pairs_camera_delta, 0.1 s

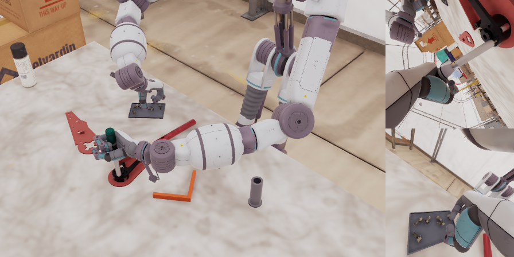R -166 -96 1877, 3 75 67, 66 -51 55, 5, tips 24 40 133, 27 76 136, 9 54 93. L -340 72 1471, -96 20 -20, 29 67 -69, 0, tips 47 -77 128, 30 -52 80, 8 -50 80. Base. Camera 1970, -3 -75 -66

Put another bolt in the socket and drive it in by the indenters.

R: position x=+0 y=+0 z=+0 grip=+1 thumb thumb_x=+0 thumb_y=+0 thumb_z=+0 index index_x=+0 index_y=+0 index_z=+0 middle middle_x=+0 middle_y=+0 middle_z=+0 | L: position x=+0 y=+1 z=+1 rotation rx=+0.3 ry=+0.2 rz=-0.3 thumb thumb_x=-1 thumb_y=-2 thumb_z=-2 index index_x=+1 index_y=-7 index_z=-6 middle middle_x=+0 middle_y=+0 middle_z=-1 | base forward=+0 left=+0 turn_left=+0.0
